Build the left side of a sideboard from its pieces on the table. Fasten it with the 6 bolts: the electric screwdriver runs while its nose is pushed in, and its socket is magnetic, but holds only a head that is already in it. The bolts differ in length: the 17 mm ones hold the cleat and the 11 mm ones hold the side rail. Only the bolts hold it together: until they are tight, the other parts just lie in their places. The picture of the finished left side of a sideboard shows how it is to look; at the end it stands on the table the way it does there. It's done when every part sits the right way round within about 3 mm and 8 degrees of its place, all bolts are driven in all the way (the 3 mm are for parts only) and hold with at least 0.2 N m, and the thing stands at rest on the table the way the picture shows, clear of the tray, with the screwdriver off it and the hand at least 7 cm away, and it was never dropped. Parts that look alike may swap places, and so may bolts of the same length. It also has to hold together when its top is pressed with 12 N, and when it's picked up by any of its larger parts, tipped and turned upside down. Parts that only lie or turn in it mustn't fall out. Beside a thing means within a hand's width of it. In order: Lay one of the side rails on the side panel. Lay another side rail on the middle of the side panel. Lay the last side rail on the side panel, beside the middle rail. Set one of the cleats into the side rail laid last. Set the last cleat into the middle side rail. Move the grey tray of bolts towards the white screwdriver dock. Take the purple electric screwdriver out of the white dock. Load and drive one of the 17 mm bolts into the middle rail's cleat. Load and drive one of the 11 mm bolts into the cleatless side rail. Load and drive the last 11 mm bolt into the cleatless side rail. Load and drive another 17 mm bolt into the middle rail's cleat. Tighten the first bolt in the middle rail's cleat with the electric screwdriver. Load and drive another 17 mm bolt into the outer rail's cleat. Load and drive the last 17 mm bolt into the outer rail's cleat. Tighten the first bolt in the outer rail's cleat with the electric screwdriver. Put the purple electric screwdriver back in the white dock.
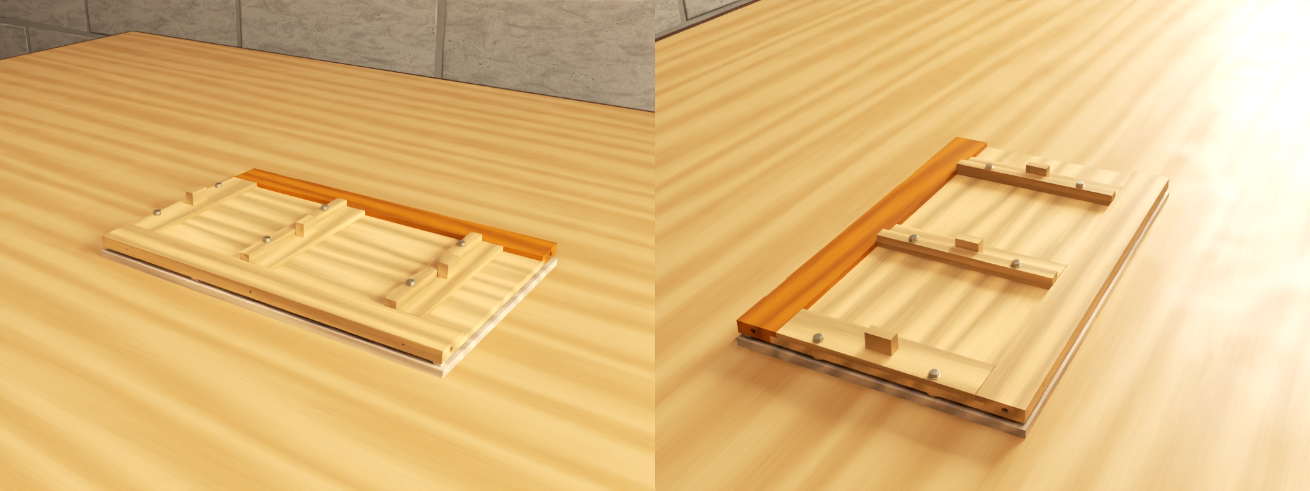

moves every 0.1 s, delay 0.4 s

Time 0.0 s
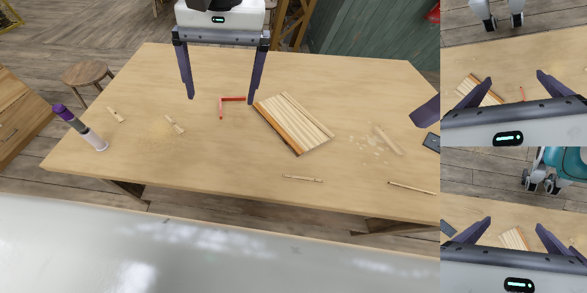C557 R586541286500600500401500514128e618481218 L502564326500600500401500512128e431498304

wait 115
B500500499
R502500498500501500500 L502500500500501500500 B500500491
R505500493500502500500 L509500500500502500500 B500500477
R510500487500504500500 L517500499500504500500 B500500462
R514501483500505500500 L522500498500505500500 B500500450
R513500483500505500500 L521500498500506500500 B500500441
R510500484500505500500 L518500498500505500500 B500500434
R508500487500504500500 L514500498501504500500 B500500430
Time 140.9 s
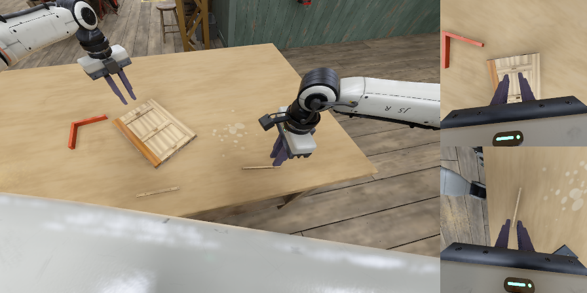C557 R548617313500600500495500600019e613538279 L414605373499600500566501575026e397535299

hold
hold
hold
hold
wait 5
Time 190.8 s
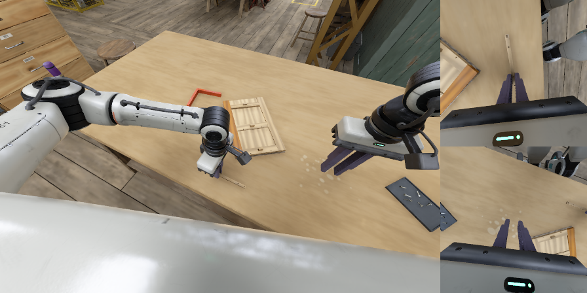C557 R580604300500600500405500533024e635535248 L500633307500600501455501411009e426555309

R494488505500532509500 L521468504490497473500
R494488505499533510500 L529470505489497470500
R492489504497532511500 L532471506488498469500
R493489504496532511500 L533471507488498469500
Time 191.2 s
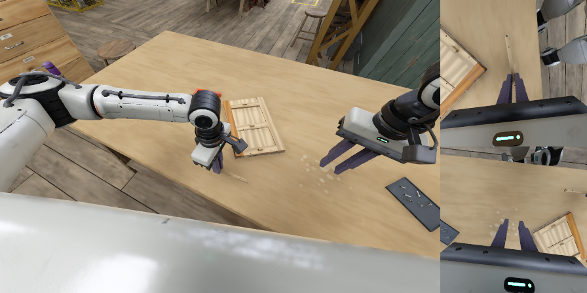C557 R578600302491600502422492562029e636535245 L503621308518598495457504410009e416552307

R494488505496533511503 L532471506488497469500
R494488505494533511500 L532471505488497469500
R494488504493532512494 L533471506488498469500
R494488504492531512500 L533471506487498470500
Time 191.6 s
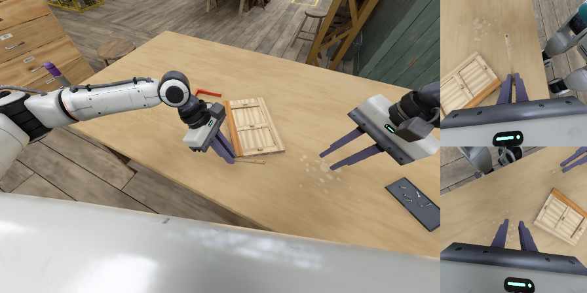C557 R575595303478597507463485592029e638535240 L516608311560578481462506408009e405559300

R494488504491530513500 L533470506487499470500
R493487504490530513504 L533469506488499470500
R494488504489530513500 L532471505488499471500
R494488505488530514500 L528475504489499474500
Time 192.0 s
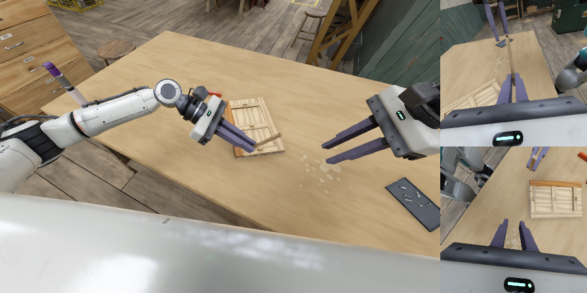C557 R573590305465593511514494599032e639535236 L530595314588538472468505405009e407573294

R494488505487529514500 L523480503491499479500e535524490
R494488504486528514500e501497493 L517485503493500484500
R494487505485528515500 L511489502495500489500e523512493
R494487505484527515500 L507494500498500495500
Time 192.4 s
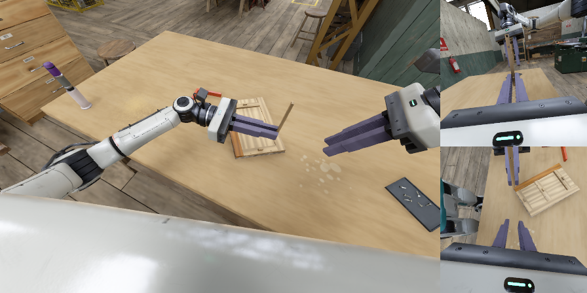C557 R570584307453587515557517581026e639535232 L543582317595492470470501405009e424589288

R493488504483526515500 L503498500499500498500
R493488504483525515500
R493488504482524515500
R494488504481524516500
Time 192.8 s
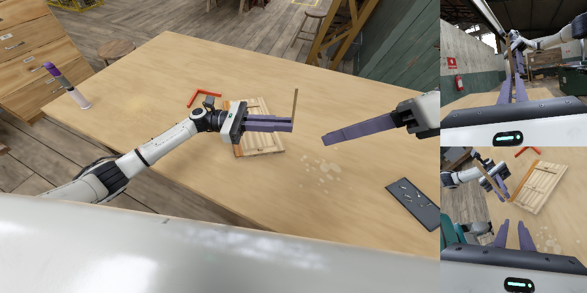C556 R567578308441579518577547543026e639534230 L548577318592473472470499404009e434594285

R494488504480523516500
R494488504479522516500
R494488504478521517500
R494488505478520517500e500497497
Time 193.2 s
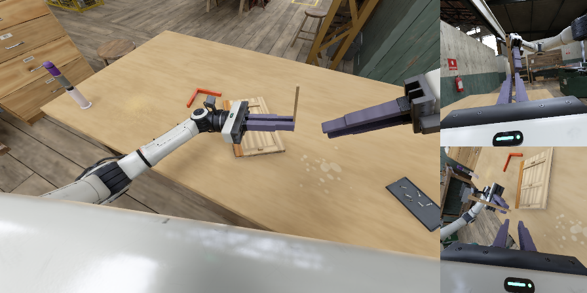C557 R564573310431569521571571497026e640534227 L549576318592472472470499404009e434594285

R494487505477520517500 Le500501499
R494488504476519517500e500499498
R494488504476517517500 Le500502500
R493488504476516518500e500499500
